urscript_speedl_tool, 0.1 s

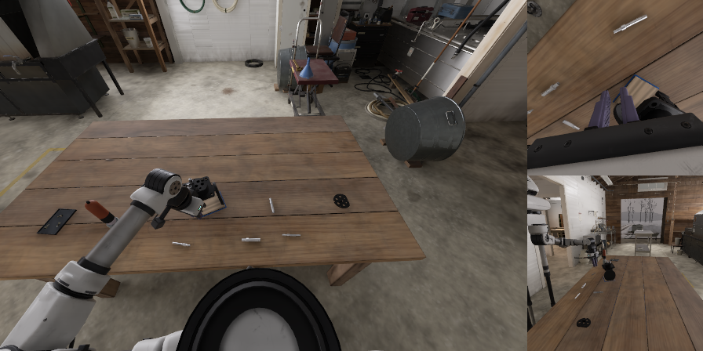R -236 584 337, 5 98 18, -94 -1 33, 17. Base. Camera 1473, 0 75 67, 100 0 0

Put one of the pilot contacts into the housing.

speedl(in_tool([0.036, -0.013, 0.028, -0.30, -0.39, -0.97]), a=5)
rq_move(210)
set_base([0.000, 0.000, 0.00])
